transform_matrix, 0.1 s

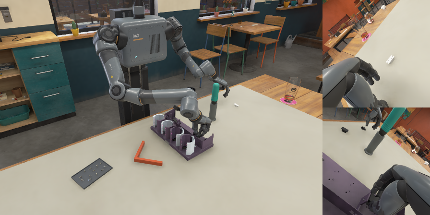R 557 37 53, 0 0 -100, -8 100 0, 14, tips 16 30 123, 25 60 124, 6 61 125, -14 43 56. L 321 433 49, 1 0 -100, -48 -87 0, 46, tips 17 -15 123, 26 -78 125, 6 -78 125, -13 -40 67. Base. Camera 1192 -603 731, -72 47 -51, 55 84 -1
right matrix: -0.997 -0.077 0.002 0.557 -0.077 0.997 -0.005 0.037 -0.002 -0.005 -1.000 0.053; gripper: 0.014; thumb: 0.016 0.030 0.123; index: 0.025 0.060 0.124; middle: 0.006 0.061 0.125; ring: -0.014 0.043 0.056
left matrix: 0.875 -0.484 0.006 0.321 -0.484 -0.875 0.001 0.433 0.005 -0.004 -1.000 0.049; gripper: 0.046; thumb: 0.017 -0.015 0.123; index: 0.026 -0.078 0.125; middle: 0.006 -0.078 0.125; ring: -0.013 -0.040 0.067
base: 0.000 0.000 0.000

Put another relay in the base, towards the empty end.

right matrix: -0.998 -0.070 0.003 0.558 -0.070 0.998 -0.004 0.038 -0.003 -0.004 -1.000 0.041; gripper: 0.000; thumb: 0.017 0.039 0.121; index: 0.025 0.058 0.123; middle: 0.006 0.056 0.123; ring: -0.013 0.043 0.056
left matrix: 0.875 -0.484 0.006 0.321 -0.484 -0.875 0.001 0.433 0.005 -0.004 -1.000 0.050
